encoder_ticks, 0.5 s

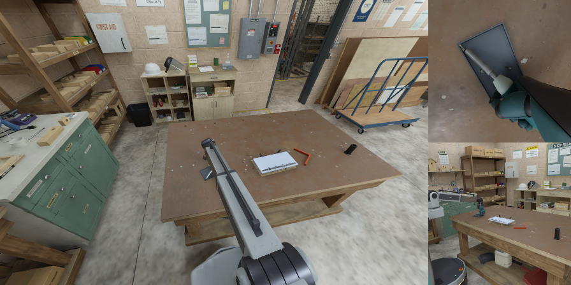R joints -6 77 236 -22 -93 -32, 661 -25 29, -61 -65 -46, 44 20 -87, 0, tips 36 65 102, 19 32 73, 5 28 74, -8 26 68, -20 27 68. Torso joints 645. Base. Camera 37 156 872, 73 -13 -67, -18 -98 0
1981,2921,236,1799,995,1685,0,36,65,102,19,32,73,5,28,74,-8,26,68,-20,27,68,645,0,0,2048

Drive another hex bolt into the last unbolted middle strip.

1979,2921,231,1802,997,1691,0,34,68,100,20,30,67,5,29,73,-8,27,61,-17,28,53,645,0,0,2048
